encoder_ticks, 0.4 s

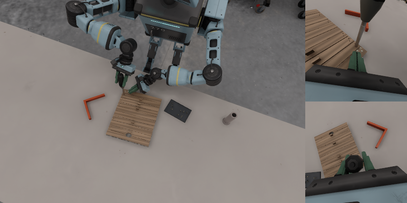R joints 137 35 -103 118 -114 83 -84, 543 -143 939, 55 -10 -83, -18 -98 0, 35. L joints 111 17 -109 106 17 -38 -106, 506 -107 794, 48 -67 -57, -82 -58 0, 2. Torso joints 352. Base. Camera 1010 138 1811, -42 -8 -90, -28 96 5
3606,2444,877,3393,751,2992,1094,35,3306,2243,807,3253,2244,1621,839,2,352,0,0,2048

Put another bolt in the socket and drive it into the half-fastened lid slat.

3601,2445,875,3392,749,2987,1095,0,3306,2241,804,3248,2250,1623,838,0,351,0,0,2048
